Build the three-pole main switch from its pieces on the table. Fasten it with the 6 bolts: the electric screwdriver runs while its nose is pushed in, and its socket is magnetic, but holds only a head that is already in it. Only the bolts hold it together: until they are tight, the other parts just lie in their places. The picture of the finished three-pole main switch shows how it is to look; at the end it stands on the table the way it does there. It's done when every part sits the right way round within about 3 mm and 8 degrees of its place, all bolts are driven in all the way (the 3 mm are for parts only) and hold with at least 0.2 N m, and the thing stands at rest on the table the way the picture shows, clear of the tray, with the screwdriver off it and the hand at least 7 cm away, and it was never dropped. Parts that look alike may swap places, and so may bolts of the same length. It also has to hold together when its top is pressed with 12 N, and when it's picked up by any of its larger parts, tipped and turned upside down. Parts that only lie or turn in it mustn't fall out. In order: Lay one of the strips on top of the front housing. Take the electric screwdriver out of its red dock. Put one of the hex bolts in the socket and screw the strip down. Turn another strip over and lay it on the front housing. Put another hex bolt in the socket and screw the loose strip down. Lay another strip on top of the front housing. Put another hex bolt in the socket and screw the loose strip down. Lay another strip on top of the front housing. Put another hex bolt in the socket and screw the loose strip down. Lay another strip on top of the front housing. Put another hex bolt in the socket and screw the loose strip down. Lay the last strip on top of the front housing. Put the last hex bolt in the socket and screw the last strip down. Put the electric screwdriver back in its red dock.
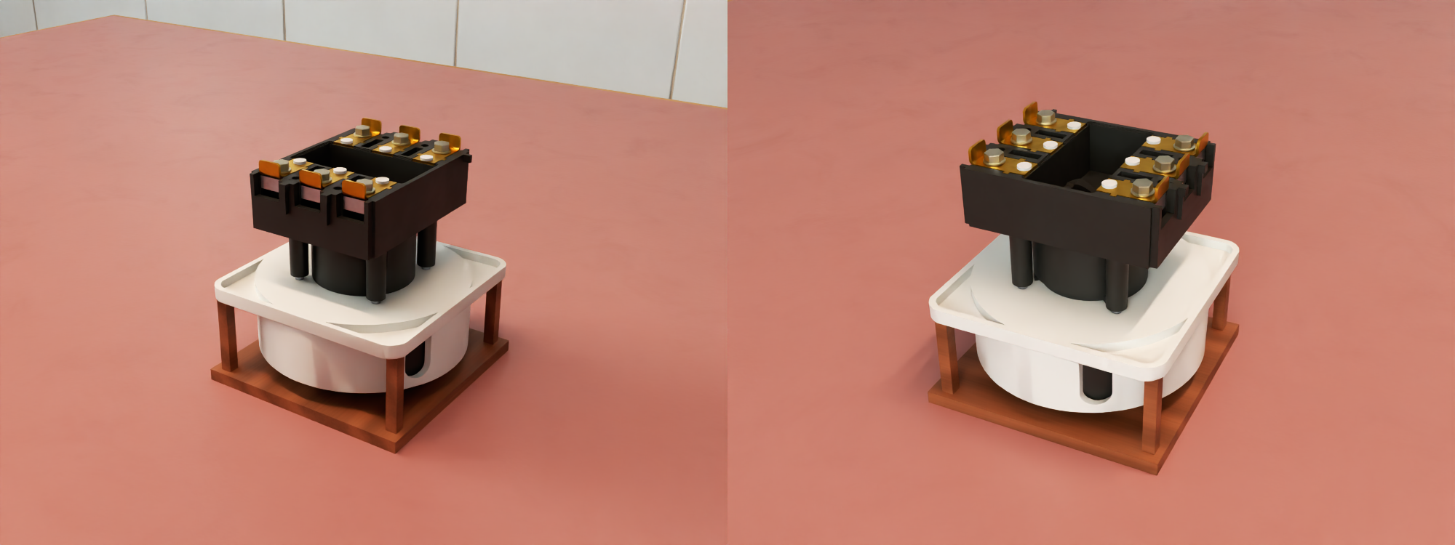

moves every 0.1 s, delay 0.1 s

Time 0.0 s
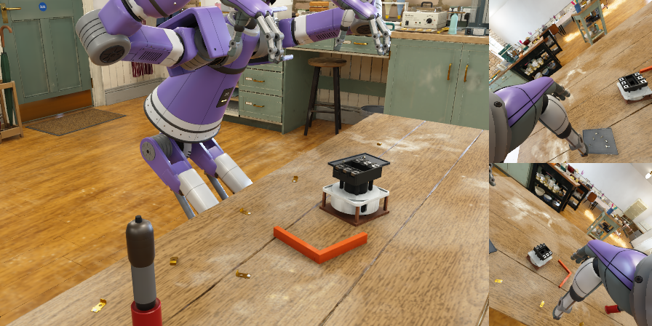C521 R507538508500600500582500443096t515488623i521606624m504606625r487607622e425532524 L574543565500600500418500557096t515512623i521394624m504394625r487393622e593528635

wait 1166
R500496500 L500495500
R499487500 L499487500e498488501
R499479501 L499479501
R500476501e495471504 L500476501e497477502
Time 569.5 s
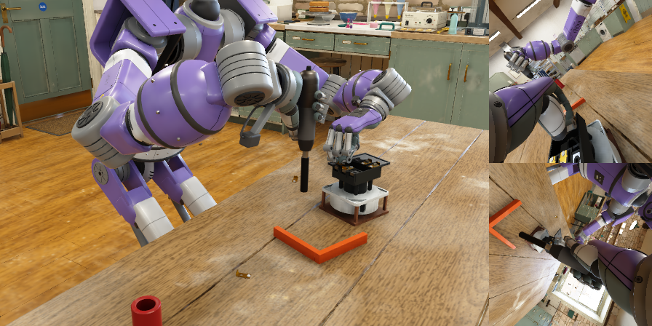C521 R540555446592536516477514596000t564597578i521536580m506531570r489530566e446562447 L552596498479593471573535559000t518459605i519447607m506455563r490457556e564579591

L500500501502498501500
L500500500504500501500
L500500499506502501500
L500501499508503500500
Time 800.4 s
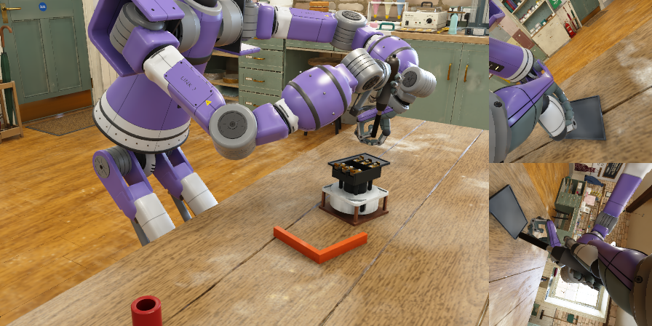C521 R598566540589539524478491597000t564596579i521534579m505530566r489529567e497573485 L589611574496600496587502451000t518459605i519446607m507455563r490457556e575537616

L502495496492483504500
L501495494490484504500
L500496493488485504500
L499496493487486504500
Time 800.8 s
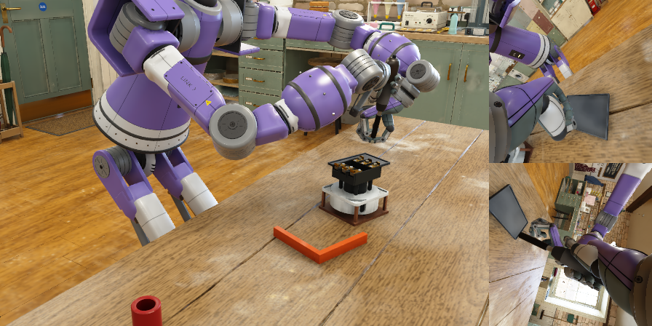C521 R598566540589539524478491597000t564596579i521534579m505530566r489529567e497573485 L590608571492598482597503474000t518459605i519446607m507455563r490457556e574537621

L498497493485487503500
L497497492484488503500
L497497492483489503500
L496498492483490502500
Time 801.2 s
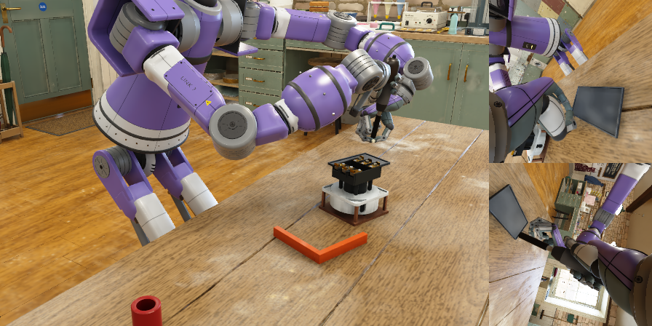C521 R598566540589539524478491597000t564596579i521534579m505530566r489529567e497573485 L589607566494591460600504492000t518459605i519446607m507455563r490457556e571538630

L496498492483491501500
L496498492482491501500
L495498492481492500500
L495499491481492499500
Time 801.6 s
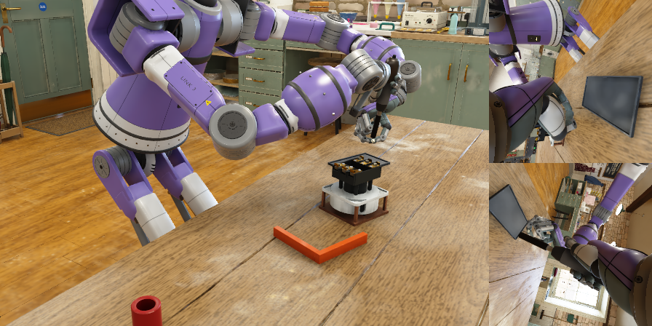C521 R598566540589539524478491597000t564596579i521534579m505530566r489529567e497573485 L588605562499578438600505505000t518459605i519446607m507455563r490457556e567540638

L495499490481493499500e488510516
L494500490482494499500
L495500491485495499500e490513511
L496499491487496498500e489516509
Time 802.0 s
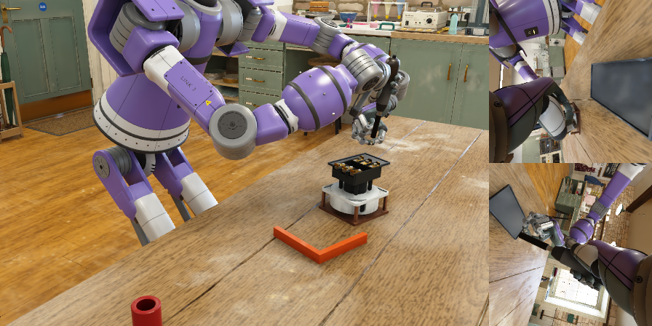C521 R598566540589539524478491597000t564596579i521534579m505530566r489529567e497573485 L586604557508559420599505514000t518459605i519446607m507455563r490457556e562544644

L495499491488496498500e487522508
L493496484489496498500e487524504
L490495475490497499500e490524499
L492492474493498499500
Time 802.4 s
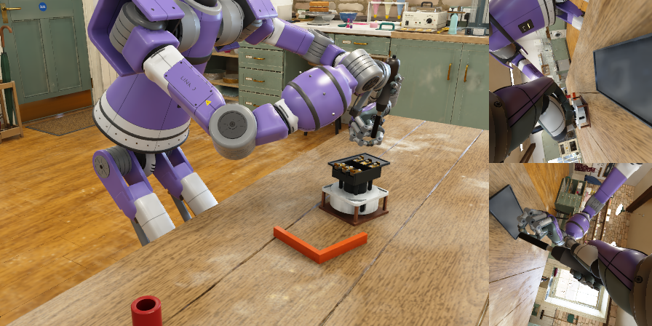C521 R598566540589539524478491597000t564596579i521534579m505530566r489529567e497573485 L584602551514545412598505518000t518459605i519446607m507455563r490457556e558553647

L496492479e499513494
L499493488
hold
L500499500499500500500
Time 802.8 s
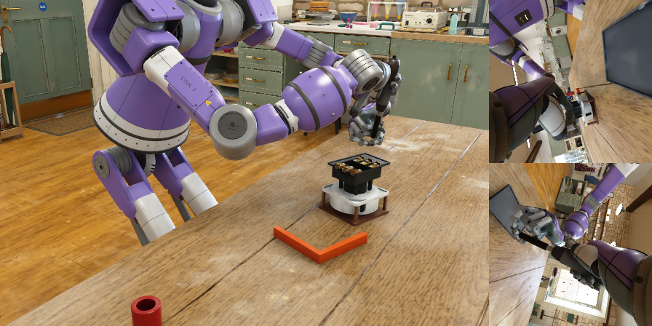C521 R598566540589539524478491597000t564596579i521534579m505530566r489529567e497574485 L582600543515541410598506519000t518459605i519446607m507455563r490457556e557558645

hold
hold
hold
hold
hold
hold
hold
Li504516487
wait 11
L500499499498501500500
L501498498493504499500e495516494
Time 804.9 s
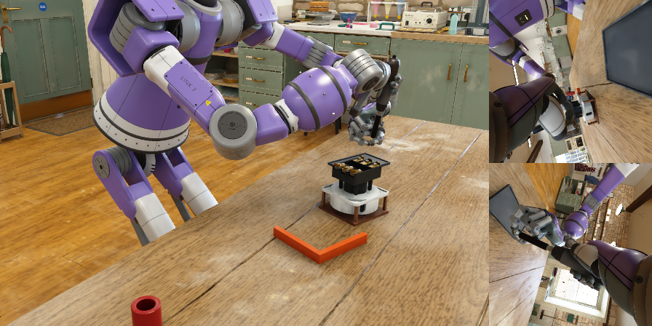C521 R598566540589539524478491597000t564596579i521534579m505530566r489529567e497574485 L582600543515540410598506519000t518459605i519446607m507455563r490457556e557558645

L501496498489506498500e489530489
L501496498487506498500e484539484
L501497498488504499500e483539481
L501499499489502499500e482537482
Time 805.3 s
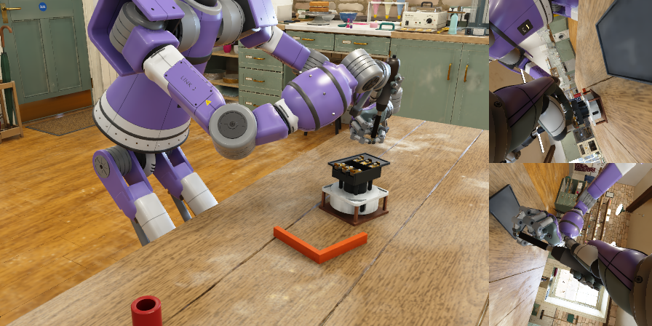C521 R598566540589539524478491597000t564596579i521534579m505530566r489529567e497573485 L582597543509527404599506511000t518459605i519446607m507455563r490457556e553569641

L501499500493500499500e485527487
L500499500497499500500
L500498499e495506495
hold
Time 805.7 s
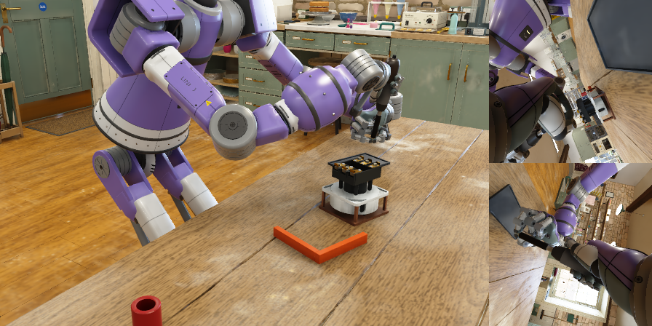C521 R598566540589539524478491597000t564596579i521534579m505530566r489529567e497574485 L583597542508517402599506509000t518459605i519446607m507455563r490457556e547580635

Le497505495
L500500499501500500500
L500499499503502500500
L500499500506507501500
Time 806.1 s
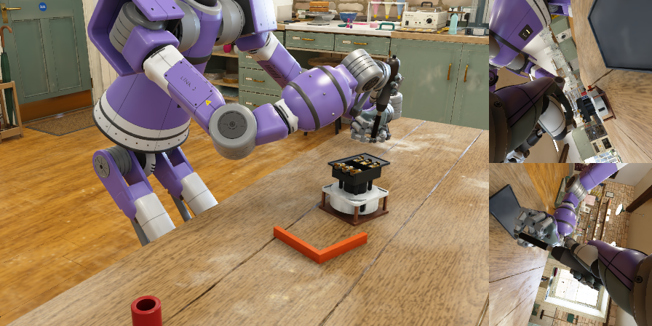C521 R598566540589539524478491597000t564596579i521534579m505530566r489529567e497573486 L583596542508517402599506510000t518459605i519446607m507455563r490457556e546582633

L501499500508509501500
L501499500509507501500
L500499500508502501500
L499499500506494500500
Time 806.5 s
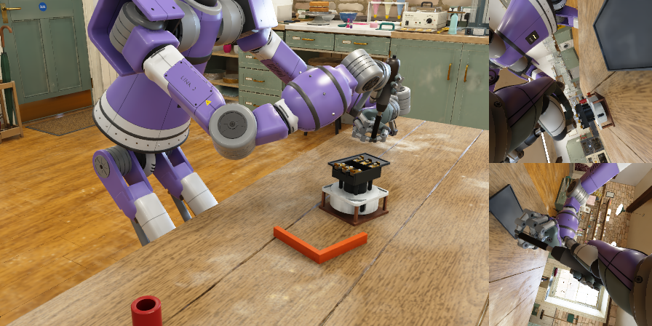C521 R598566540589539524478491597000t564596579i521534579m505530566r489529567e497573485 L582596542498527404600507500000t518459605i519446607m507455563r490457556e551579630

L498499500504488498500
L498499501502486497500
hold
L501500500500503501500
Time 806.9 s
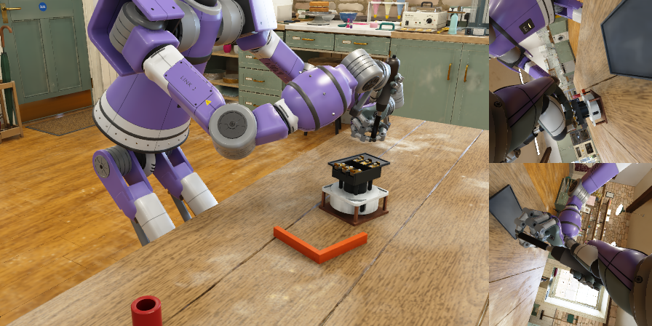C521 R598566540589539524478491597000t564596579i521534579m505530566r489529567e497573485 L582596542512534407599505514000t518459605i519447606m507455563r490457556e548578637

L502500500499508502500
L501500500499505501500
hold
L499500500
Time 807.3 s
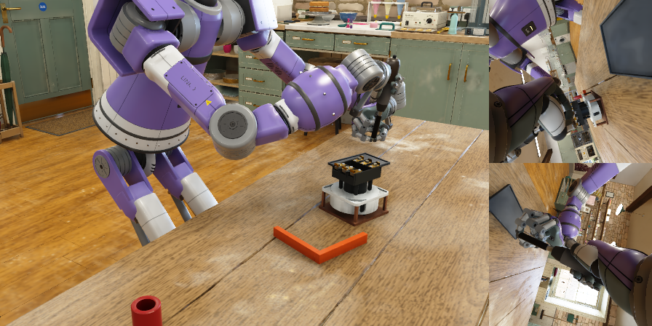C521 R598566540589539524478491597000t564596579i521534579m505530566r489529567e497573485 L583596542507533406599506509000t518459605i519447606m507455563r490457556e549578635

hold
hold
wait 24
Lt501491495i502509494
Lt501500500i500501500
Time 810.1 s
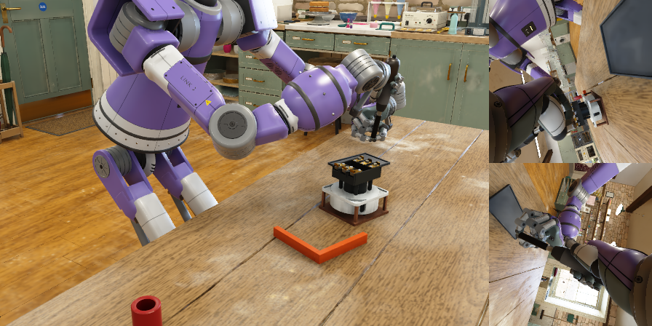C521 R598566540589539524478491597000t564596579i521534579m505530566r489529567e497573486 L583596542507533406599506509000t518459605i519447606m507455563r490457556e549578635

Lt500501500i500499500
Lt500502500i500498500
Lt500503500i500497500
Lt500503500i500497500
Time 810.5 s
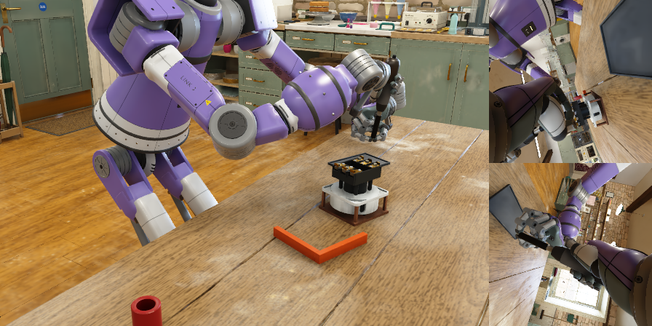C521 R598566540589539524478491597000t564596579i521534579m505530566r489529567e497573485 L583596542507533406599506509000t518460606i519445606m507455563r490457556e549578635

Lt500506500i499495500m500501505r500502504
Li499495501m500502507r500503506
Lt499504501m500502508r500503507
Lm499500506r500501505
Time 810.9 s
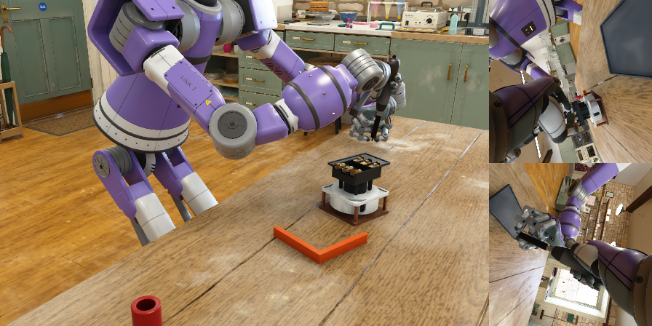C521 R598566540589539524478491597000t564596579i521534579m505530566r489529567e497573485 L583596542507533406599506509003t518466606i518439607m507457569r490459561e549578635

Lr500500504
L500501500
L500502500m500500501
L499504500m500500501
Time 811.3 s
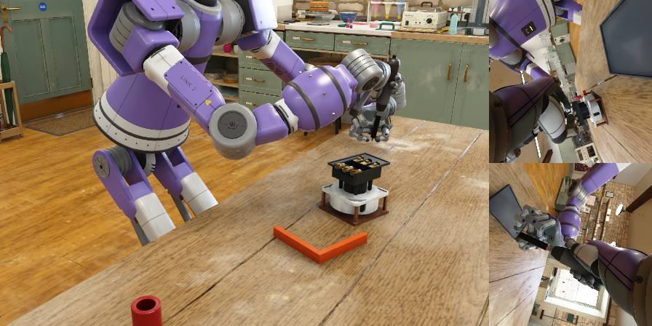C521 R598566540589539524478491597000t564596579i521534579m505530566r489529567e497573485 L583597542507533406599506509005t518467606i518438608m506456573r490460566e549578634

L499505503
L499506506
R499495498 L496502508500499500500
R499488494 L492496506501496500500
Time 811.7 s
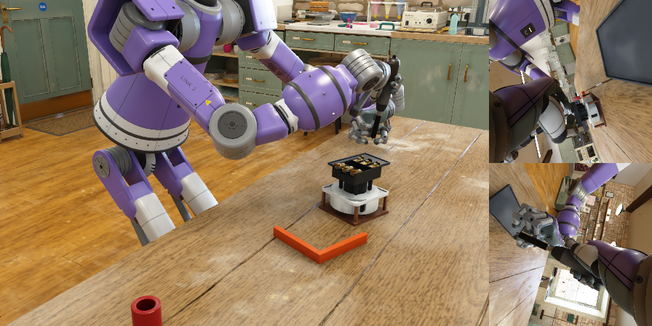C521 R598566540589539524478491597000t564596579i521534579m505530566r489529567e497573485 L582599544507533406599506509005t517468607i518438608m506457574r490460566e548579635

R494482484499500500500 L487493499502491500500
R487481472497500499500 L482492491502485499500
R481484462496500498500 L479492484502482499500
R478489458496500498500 L479492480502481500500
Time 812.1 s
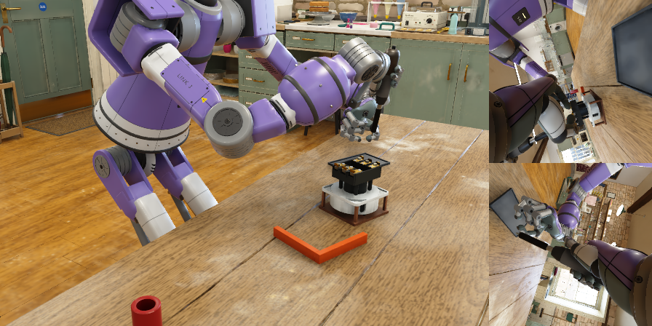C521 R594559531590538523478494597000t564596579i521534579m505530566r489529567e495571481 L577596542522535409597505525005t517468607i518438608m506457574r490460566e543578643

R477493458495500498500e476497473 L479494478502481500500t500495500i500505500
R476495458495500498500 L479496478502481500500
R476497458495500498500 L479497478502481501500i500505500
R477499461496500499500 L480498478502483501500i501505500
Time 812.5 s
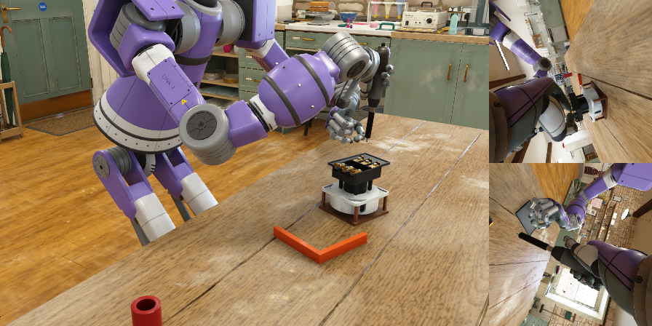C521 R584556513591536520478501598000t564596579i521534579m505530566r489529567e486570470 L569594533546539420586504551000t517463607i518442608m506457574r490460566e538577649

R479500464496500499500 L480499479501484500500i501505500e489519487
R480503465496500498500 L481500478501484500500t500499500i501505500
R480505466496500498500 L481502476502482501500t500498500
R486507475497500499500 L482504476502481501500t500496500
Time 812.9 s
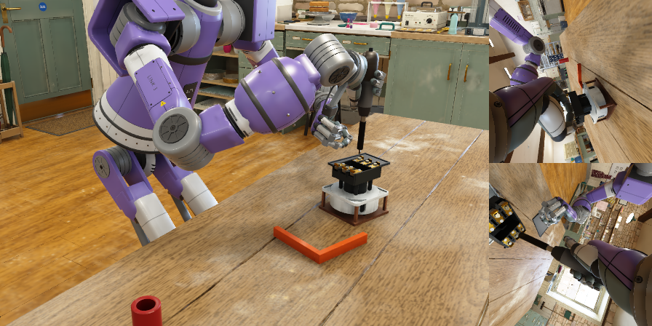C521 R575557497592534518478508597000t564596579i521534579m505530566r489529567e475570463 L561594524563541434571503570000t517462607i519448608m506456574r490460566e533585644

R492509486 L483506476502480501500t500495500
R497506495 L484509476502480502500t500498498i500503498
R499502498 L484510475503480502500t501492494i501509494m500500498r500500498
L484513475503480502500t502485490i503515489m500500497r500500497e448511451
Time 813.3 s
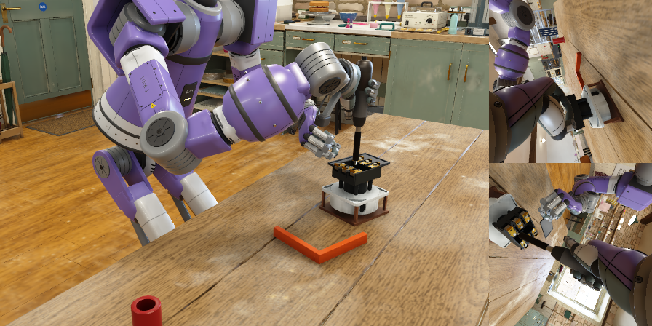C521 R572559492593533517478509597000t564596579i521534579m505530566r489529567e470571461 L555597515578545456548503588000t517460606i519449608m506456574r490460566e509603622

L486514476502481501500t503480486i503518485m500500497r500500497e461503460
L490517476502482501500m500500497r500500497e468500464
L493519478502484502500i503517486m500500497r500500497e475498467
L499518484501490501500i504517486m500500497r500500497e494499482
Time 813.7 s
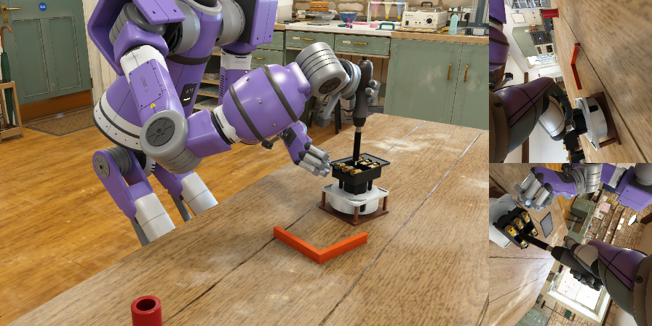C521 R572560492593533517478509597000t564596579i521534579m505530566r489529567e470571461 L551604505585548480522501597000t516458605i520450607m506456570r490460562e491606603

L505516491m500500497r500499497e510501496
L506509497m500500497r500499497
L503504500500500500500m500500497
Lm500500497r500499498
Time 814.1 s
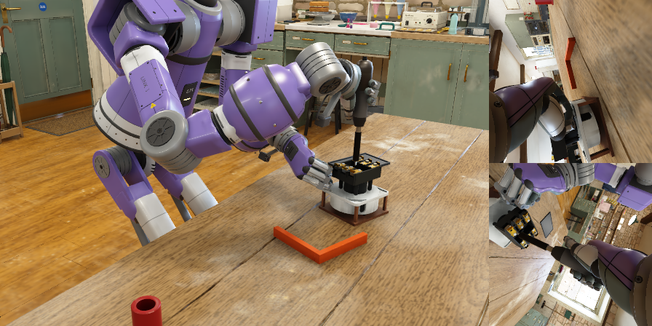C521 R573560492593533517478509597000t564596579i521534579m505530566r489529567e470571461 L552609502586549485516501599000t516458605i519450607m506456566r490459558e491606598

Lm500499498
Lr500499499
Lt504483489i504516488m500499499r500499499e504500501
Lt504485491i503514490
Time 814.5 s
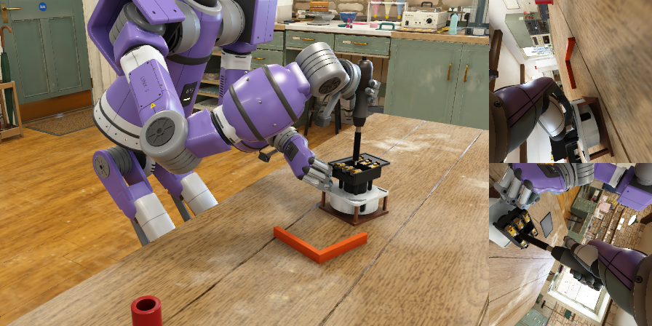C521 R572559492593533517478509597000t564596579i521534579m505530566r489529567e470571461 L552609502586549486516501599000t516458605i519450607m506455563r490458556e491606599

Lt504487492i503513491e509501502
L500501500t503488493i502512492e511501503
Lt503489493i502511492e511500503
L500502500t503489494i502510493e510500503
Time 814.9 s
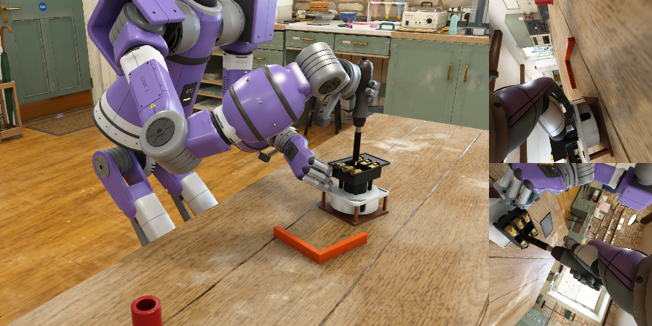C521 R572559492593533517478509597000t564596579i521534579m505530566r489529567e470571461 L552609502586549486516501599000t516458606i520450607m506455563r490457555e494606600

Lt503490494e509500503
L500502500e509500503
L500503500i502509494e509500503
L500505501501500500500e509500503
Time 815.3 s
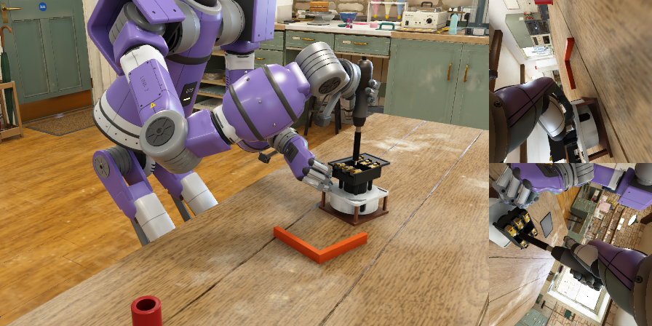C521 R572559492593533517478509597000t564596579i521534579m505530566r489529567e470571462 L552610502586548485516501599000t516459606i519450607m506455563r490457555e498606601

L500506500t503491495e509500503
L500508500e509500504
L500510500e509500504
Le508500504
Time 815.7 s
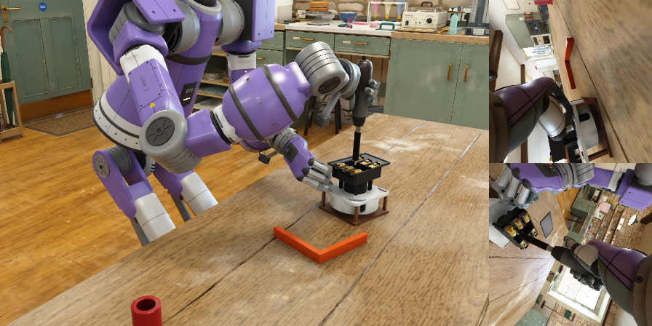C521 R572559492593533517478510597000t564596579i521534579m505530566r489529567e470571462 L552610502587548485516501599000t516459605i519450607m506455563r490457555e502606602

Le507500504
hold
hold
hold
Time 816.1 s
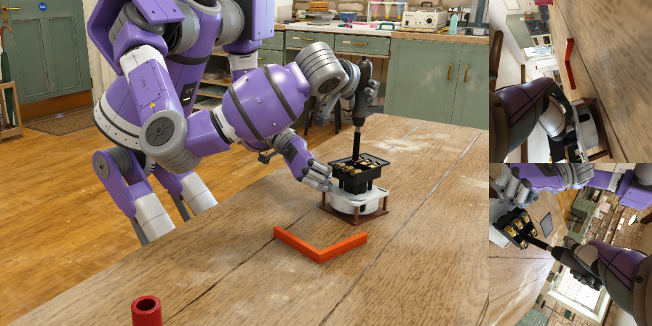C521 R572559492593533517478510597000t564596579i521534579m505530566r489529567e470571462 L552610502586548485516501599000t516459605i519450607m506455563r490457555e505606603

hold
hold
hold
hold
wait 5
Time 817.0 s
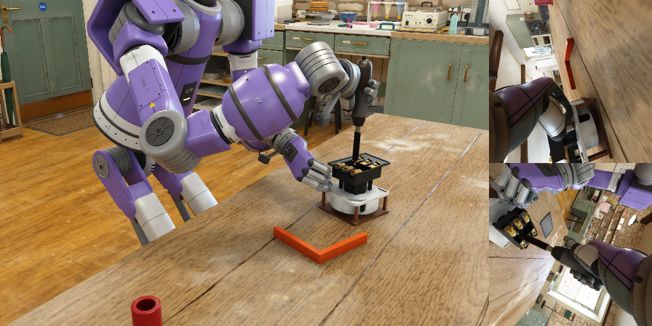C521 R572559492593533517478510597000t564596579i521534579m505530566r489529567e470571461 L552610502586548485516501599000t516459605i519450607m506455563r490457555e505606603

hold
hold
hold
hold
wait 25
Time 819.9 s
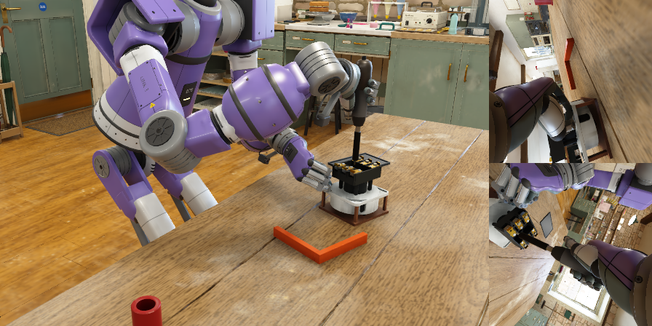C521 R572559492593533517478510597000t564596579i521534579m505530566r489529567e470571461 L552610502586548485516501599000t516459605i519450607m506455563r490457555e505606603

hold
hold
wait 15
R501501500
R502503501499500501500
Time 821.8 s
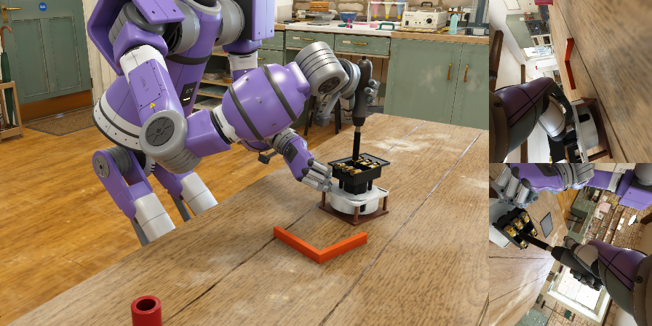C521 R572559492593533517478510597000t564596579i521534579m505530566r489529567e470571461 L552610502586548485516501599000t516459605i519450607m506455563r490457555e505606603

R502506502498500501500
R502506501
R501505500
R500504499
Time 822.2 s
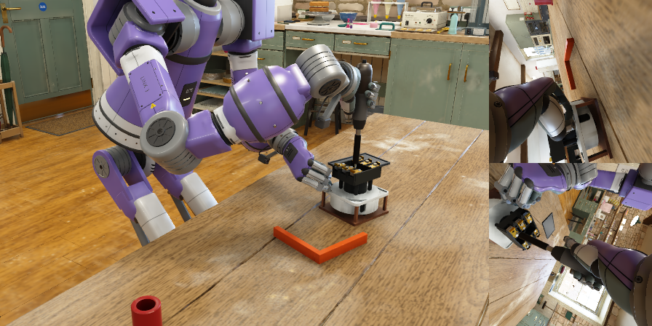C521 R573561493593534517478511597000t564596579i521534579m505530566r489529567e470571462 L552610502586548485516501599000t516459605i519450607m506455563r490457555e505606603

R500503499
R501503499
hold
R501502500
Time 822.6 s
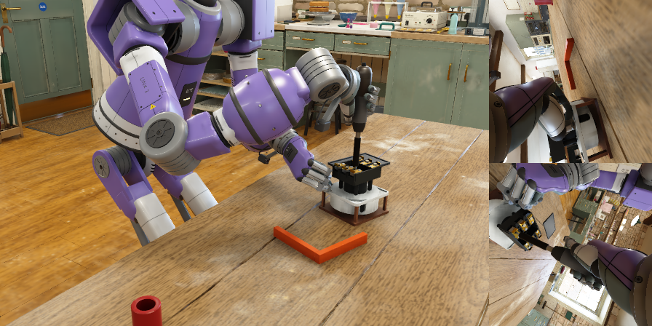C521 R573563493593534517478511597000t564596579i521534579m505530566r489529567e470572462 L552610502586548485516501599000t516459605i519450607m506455563r490457555e505606603

R500502500
hold
hold
R501501499
hold
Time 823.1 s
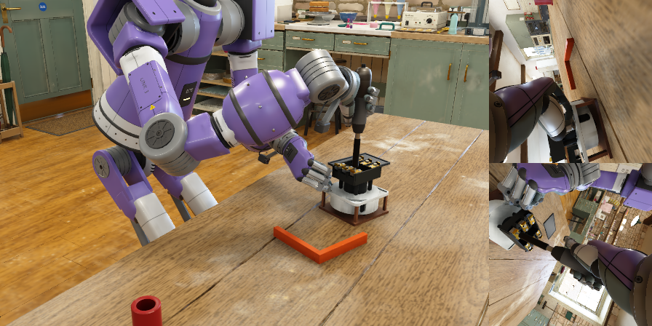C521 R573563493593534517478511597000t564596579i521534579m505530566r489529567e470572462 L552610502586548485516501599000t516459605i519450607m506455563r490457555e505606603

hold
R500501500
hold
hold
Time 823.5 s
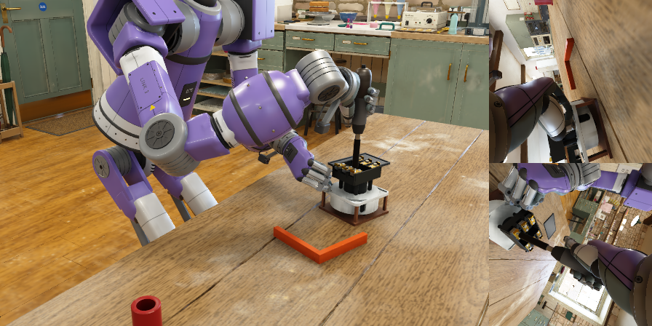C521 R573564493593534517478511597000t564596579i521534579m505530566r489529567e469572462 L552610502586548485516501599000t516459605i519450607m506455563r490457555e505606603

R501501499
hold
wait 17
R500501499
R500502498
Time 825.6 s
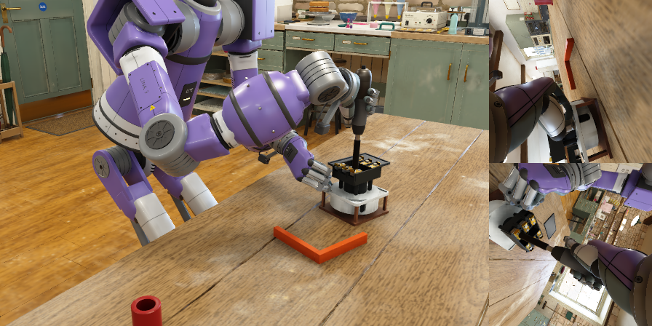C521 R573564493593534517478511597000t564596579i521534579m505530566r489529567e469573463 L552610502586548485516501599000t516459605i519450607m506455563r490457555e505606603

R501503498
R501502499
R501502500
R501502500
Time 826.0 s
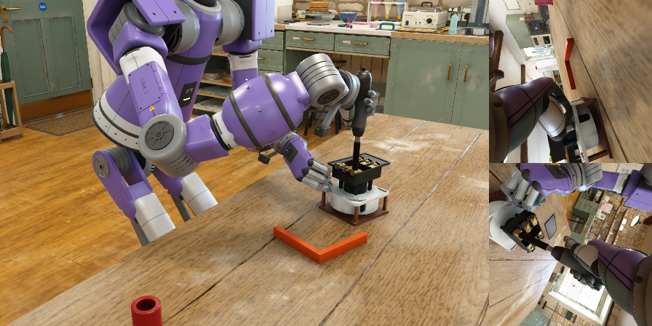C521 R573565493593534517478511597000t564596579i521534579m505530566r489529567e469573463 L552610502586548485516501599000t516459605i519450607m506455563r490457555e505606603

R501503499
R501504499
R501505499
R501506500
R501506500
R501507500
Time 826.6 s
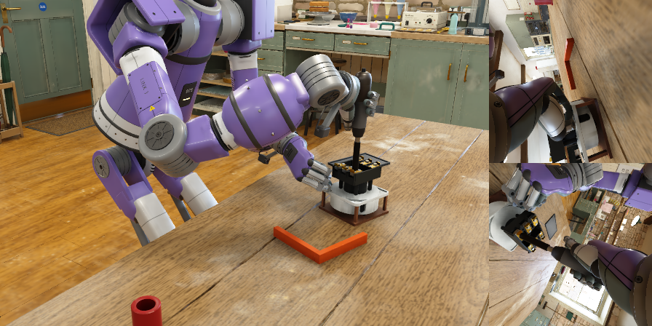C521 R573566493592534517478511597000t564596579i521534579m505530566r488529566e469573463 L552610502586548485516501599000t516459605i519450607m506455563r490457555e505606603

R501507499
R501507499
hold
R501507500
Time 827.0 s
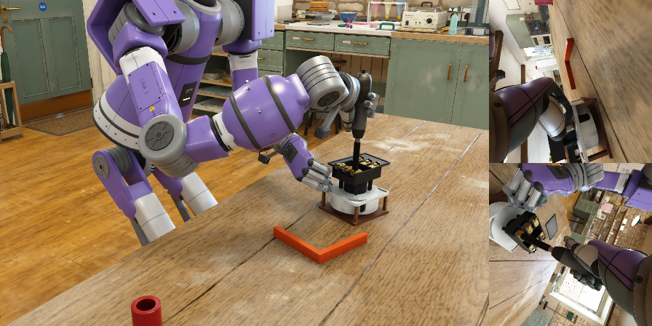C521 R573566493592535517478511597000t564596579i521534579m505529566r488529566e469573463 L552610502586548485516501599000t516459605i519450607m506455563r490457555e505606603

hold
R501507499
R501507499
hold
